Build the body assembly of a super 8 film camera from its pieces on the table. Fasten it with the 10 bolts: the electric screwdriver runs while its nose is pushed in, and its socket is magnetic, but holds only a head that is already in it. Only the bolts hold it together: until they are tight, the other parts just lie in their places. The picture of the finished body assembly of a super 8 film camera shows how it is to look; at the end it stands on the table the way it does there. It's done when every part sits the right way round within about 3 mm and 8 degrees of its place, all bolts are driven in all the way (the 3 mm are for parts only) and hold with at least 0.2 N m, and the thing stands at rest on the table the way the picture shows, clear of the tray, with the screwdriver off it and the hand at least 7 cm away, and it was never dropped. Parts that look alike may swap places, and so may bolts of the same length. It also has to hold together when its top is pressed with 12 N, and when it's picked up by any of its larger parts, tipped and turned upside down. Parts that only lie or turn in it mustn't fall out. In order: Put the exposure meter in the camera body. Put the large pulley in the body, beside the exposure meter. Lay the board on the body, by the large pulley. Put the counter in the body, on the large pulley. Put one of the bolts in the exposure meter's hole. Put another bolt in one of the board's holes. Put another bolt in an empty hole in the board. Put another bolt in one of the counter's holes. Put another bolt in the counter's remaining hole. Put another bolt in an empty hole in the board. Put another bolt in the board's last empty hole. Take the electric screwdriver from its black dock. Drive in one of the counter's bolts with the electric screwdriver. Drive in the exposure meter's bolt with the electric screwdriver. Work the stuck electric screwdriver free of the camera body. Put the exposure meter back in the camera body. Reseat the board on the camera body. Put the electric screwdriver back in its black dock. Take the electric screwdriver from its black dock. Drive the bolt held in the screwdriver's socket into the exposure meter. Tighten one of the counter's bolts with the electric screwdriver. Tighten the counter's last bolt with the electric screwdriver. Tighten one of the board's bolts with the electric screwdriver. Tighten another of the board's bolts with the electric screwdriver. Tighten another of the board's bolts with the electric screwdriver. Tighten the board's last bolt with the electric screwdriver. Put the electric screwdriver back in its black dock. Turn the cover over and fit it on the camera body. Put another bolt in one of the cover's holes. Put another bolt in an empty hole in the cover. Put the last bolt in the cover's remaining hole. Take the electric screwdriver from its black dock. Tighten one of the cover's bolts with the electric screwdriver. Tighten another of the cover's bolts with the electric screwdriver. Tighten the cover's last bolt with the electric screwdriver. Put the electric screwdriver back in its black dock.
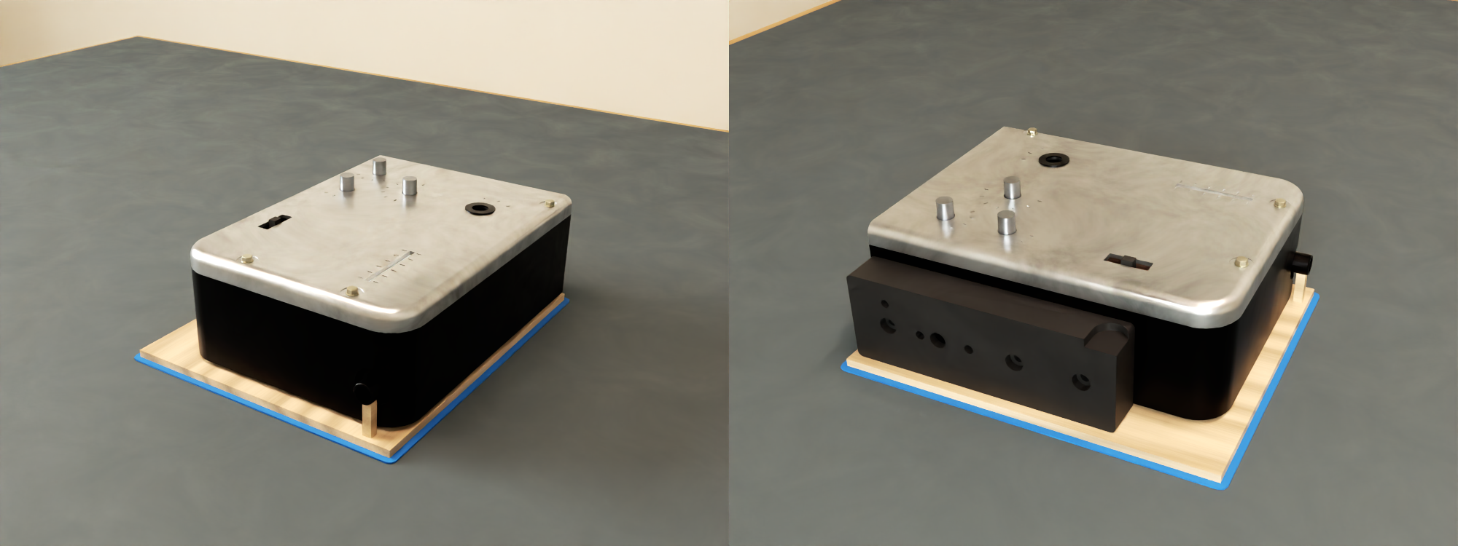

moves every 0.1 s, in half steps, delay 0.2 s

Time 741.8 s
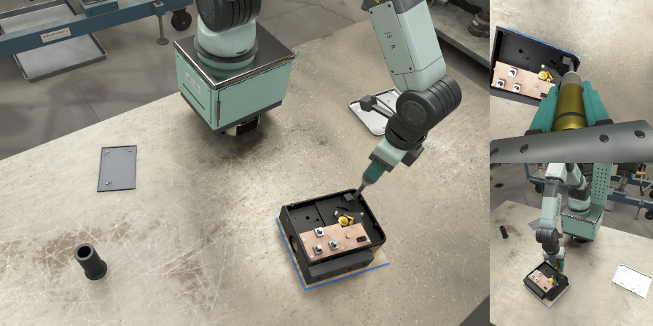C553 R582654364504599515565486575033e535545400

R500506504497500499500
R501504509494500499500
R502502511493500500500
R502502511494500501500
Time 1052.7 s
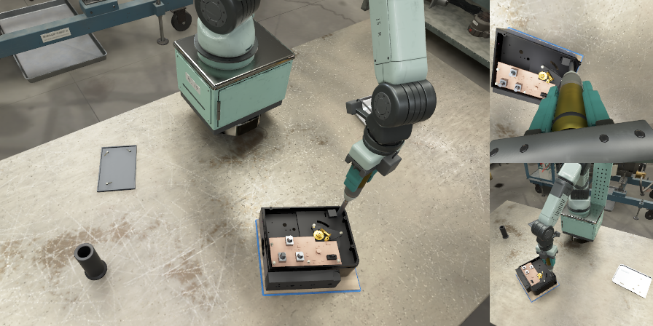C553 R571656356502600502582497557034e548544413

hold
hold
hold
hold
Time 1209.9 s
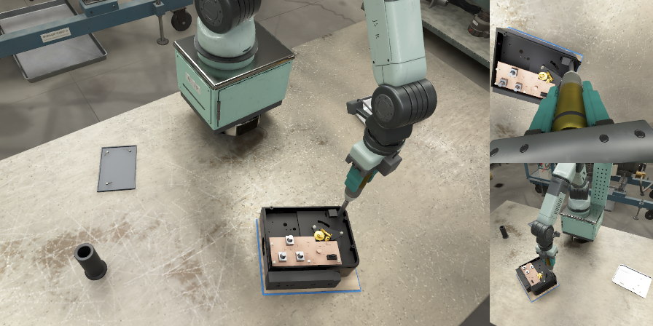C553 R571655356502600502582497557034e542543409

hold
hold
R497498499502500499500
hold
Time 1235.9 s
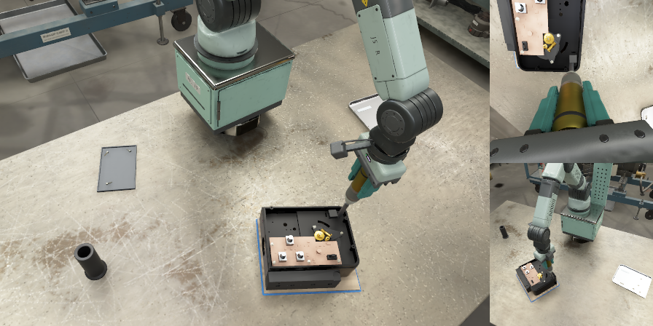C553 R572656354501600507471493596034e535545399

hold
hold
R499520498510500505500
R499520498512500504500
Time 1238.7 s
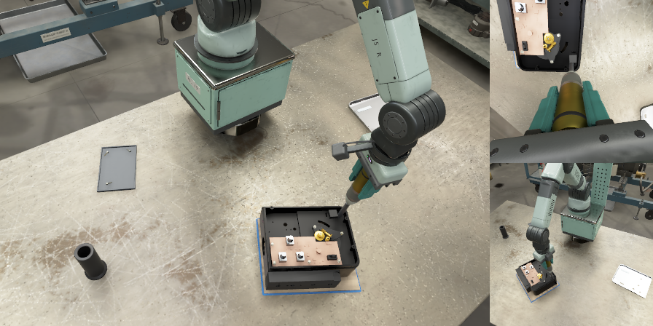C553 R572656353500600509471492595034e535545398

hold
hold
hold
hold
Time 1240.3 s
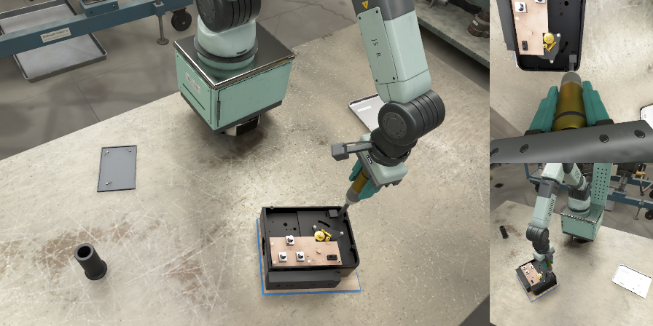C553 R572656353501600509471492595034e535545398

hold
hold
hold
hold
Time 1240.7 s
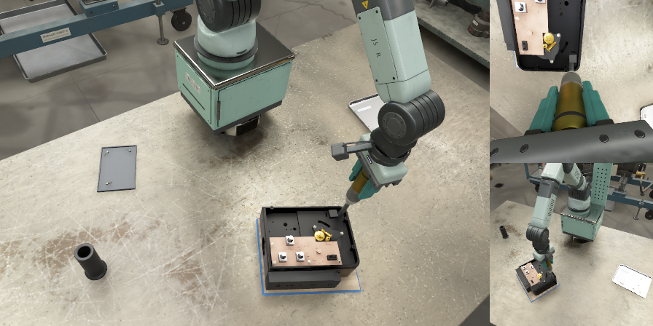C553 R572656353501600509471492595034e535545398

hold
hold
hold
hold
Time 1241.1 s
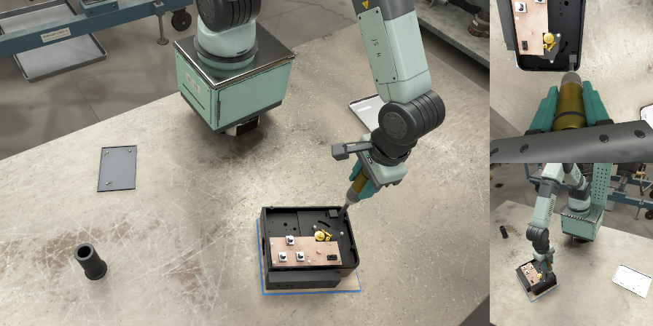C553 R572656353501600509471492595034e535545398

hold
hold
hold
hold
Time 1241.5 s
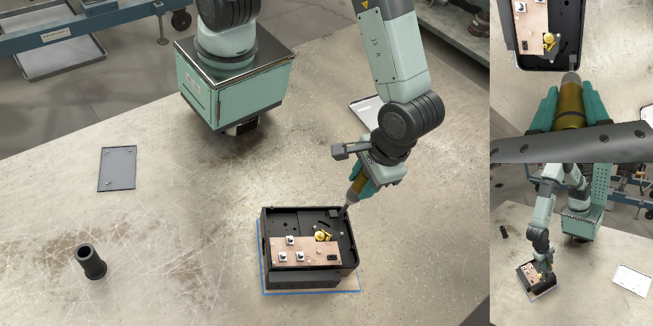C553 R572656353501600509471492595034e535545398

hold
hold
hold
hold
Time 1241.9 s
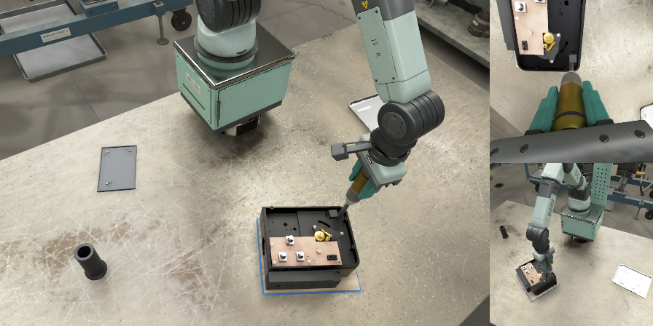C553 R572656353501600509471492595034e534545398

hold
hold
hold
hold
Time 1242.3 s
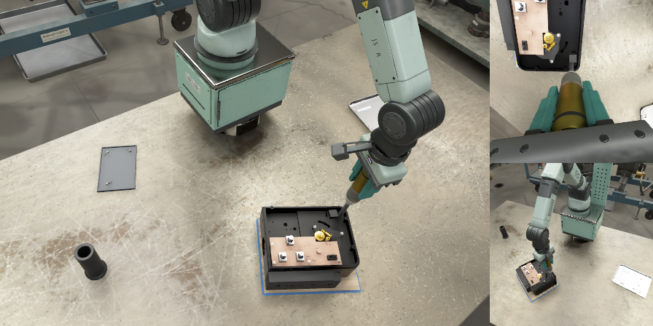C553 R572656353501600509471492595034e535545398

hold
hold
hold
hold
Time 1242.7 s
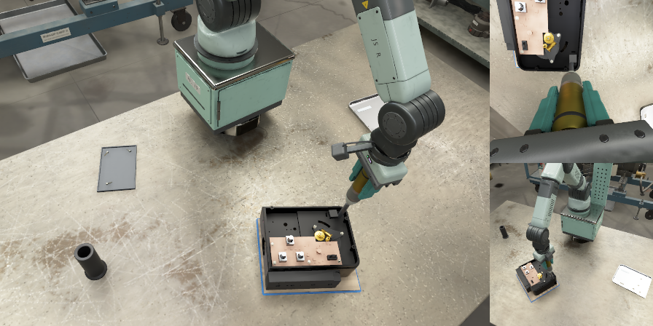C553 R572656353501600509471492595034e535545398

hold
hold
hold
hold
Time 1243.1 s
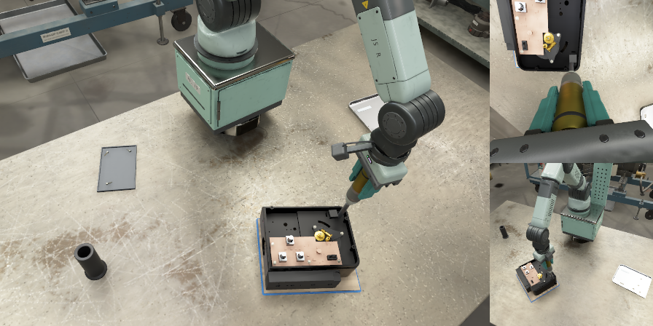C553 R572656353501600509471492595034e535545398

hold
hold
R497524502511500507500
R496524505509500506500
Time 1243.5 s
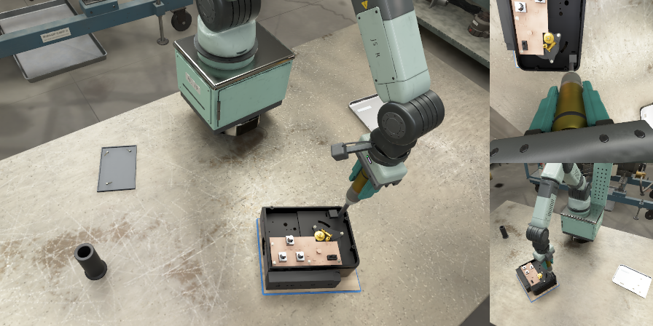C553 R572656353501600509471492595034e534545398

R496522505508500505500
R497520502508500505500
R497520502506498506500
R496520505505498504500
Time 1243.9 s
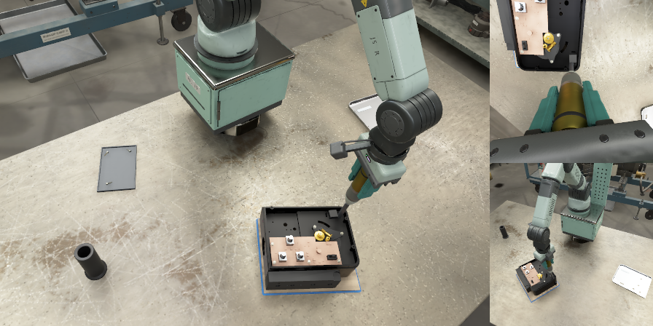C553 R572656354502600507471494596034e534545399

R496520505502500503500
hold
hold
hold
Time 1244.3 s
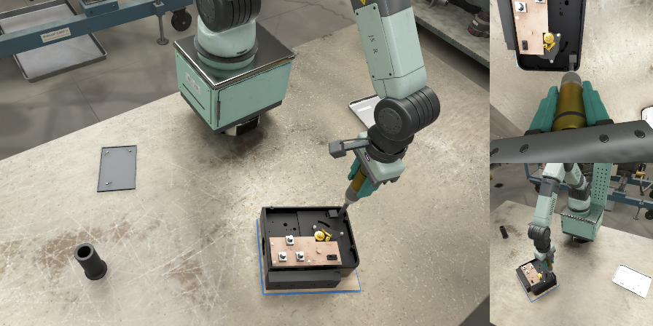C553 R572656354502600506471495596034e534544400

hold
hold
hold
hold
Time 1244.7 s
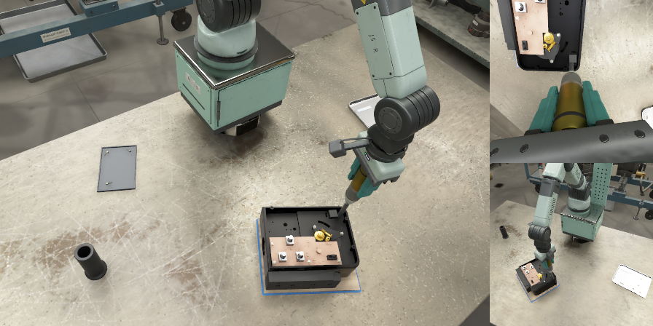C553 R572656354502600506471495596034e534544400

hold
hold
hold
hold
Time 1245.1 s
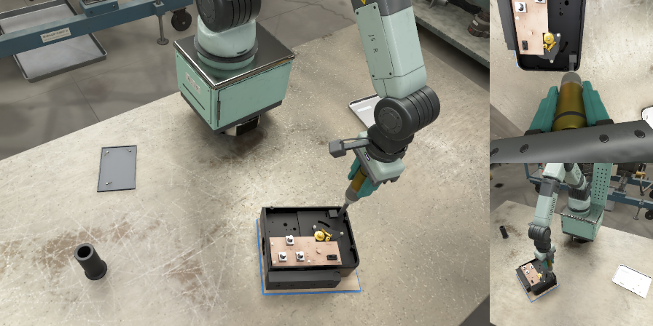C553 R572656354502600506471495596034e534544400

hold
hold
hold
hold
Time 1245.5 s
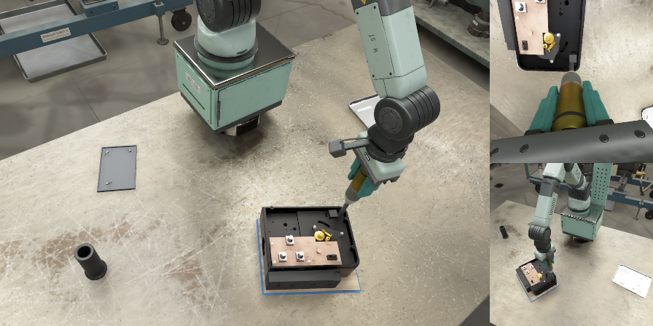C553 R572656354502600506471495596034e534544400

hold
hold
hold
hold
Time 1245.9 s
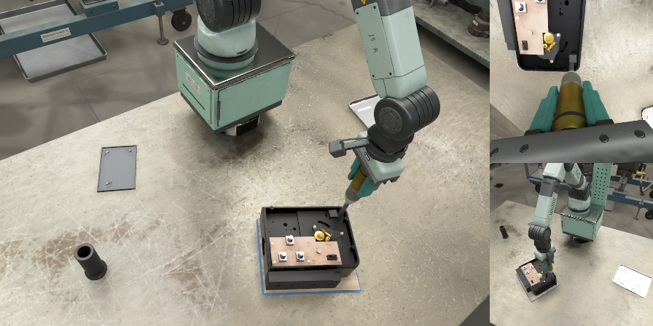C553 R572656354502600506471495596034e534544400

hold
hold
hold
hold
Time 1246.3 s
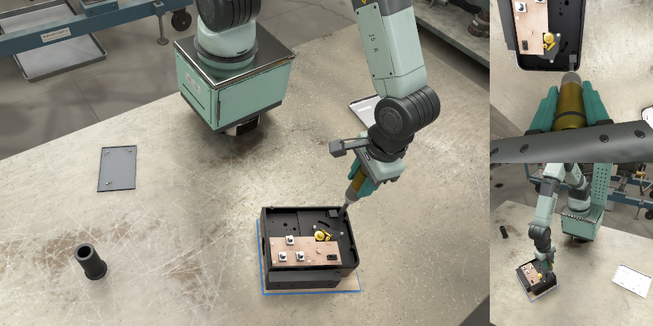C553 R572656354502600506471495596034e534544400

R497518502
R497516502502500503500
R496512505
R496510505500500504500
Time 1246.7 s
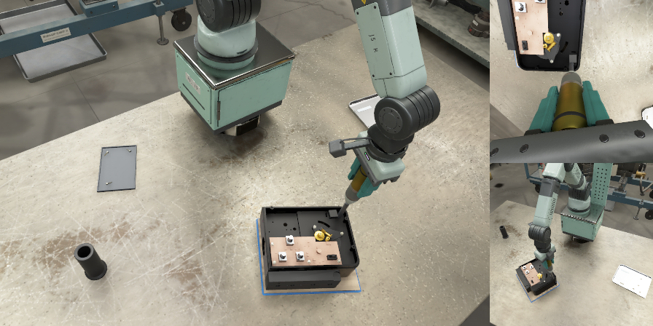C553 R572656354502600506471495596034e534544400

R496508505499500503500
R497504502
R497502502499500503500
R497500502
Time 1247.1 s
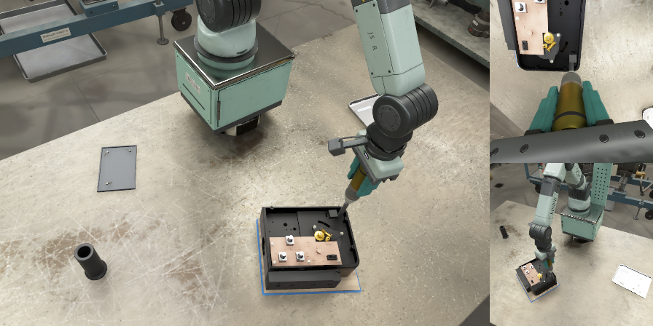C553 R572656355502600504471496596034e534543401

R497500502498500504500
R495498503497500502500
R497498502
hold
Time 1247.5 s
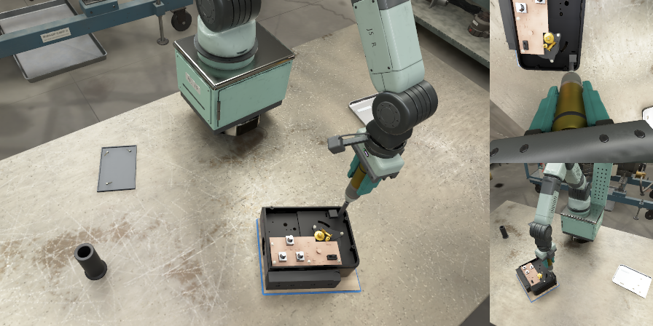C553 R571655355503600504471497596034e533542402

hold
hold
hold
hold
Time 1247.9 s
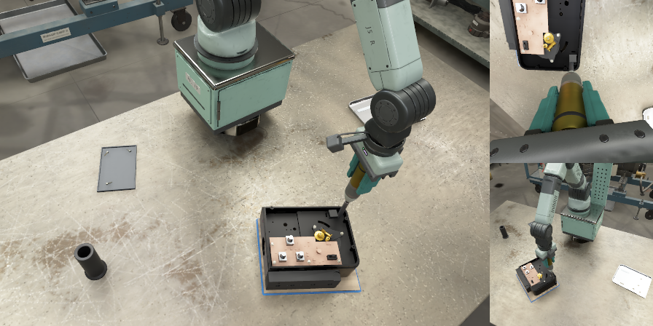C553 R571655356503600503471498596034e533542402

hold
hold
hold
hold
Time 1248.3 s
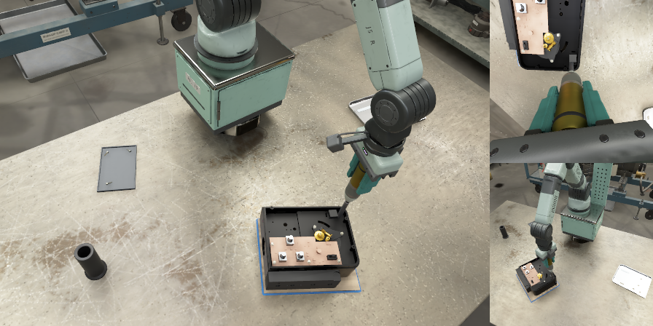C553 R571655356503600503471498596034e533542402

hold
hold
hold
hold
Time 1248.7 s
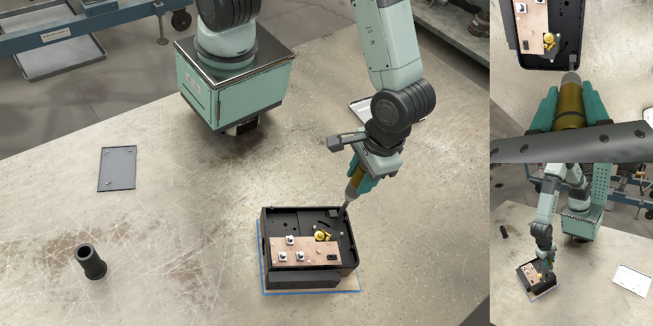C553 R571655356503600503471498596034e533542402

hold
hold
hold
hold
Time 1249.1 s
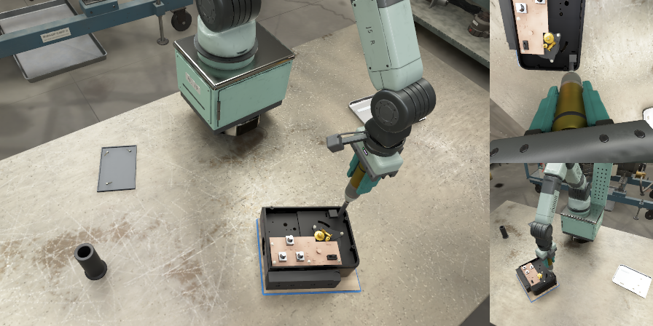C553 R571655356503600503471498596034e533542402

hold
hold
hold
hold
